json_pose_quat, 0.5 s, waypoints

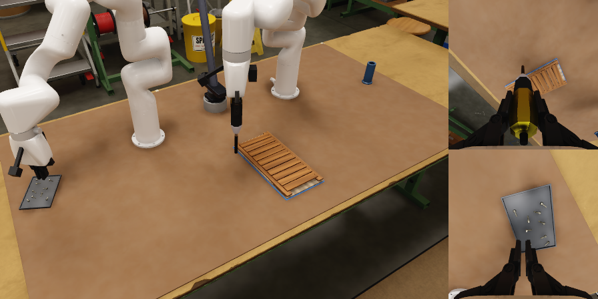R 153 -718 86, 0 0 -100, -64 -77 0, 7. L 420 -161 297, 0 1 -100, -87 50 1, 33. Camera 1214 -668 900, -67 39 -64, 51 86 -1
{"right": {"position": [0.153, -0.718, 0.086], "rotation": [0.000, -0.941, 0.340, 0.001], "gripper": 0.007}, "left": {"position": [0.420, -0.161, 0.297], "rotation": [0.001, -0.500, 0.866, 0.004], "gripper": 0.033}}

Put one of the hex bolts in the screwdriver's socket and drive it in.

{"right": {"position": [0.143, -0.731, 0.068], "rotation": [0.000, -0.991, -0.136, -0.001], "gripper": 0.008}, "left": {"position": [0.420, -0.161, 0.298], "gripper": 0.000}}
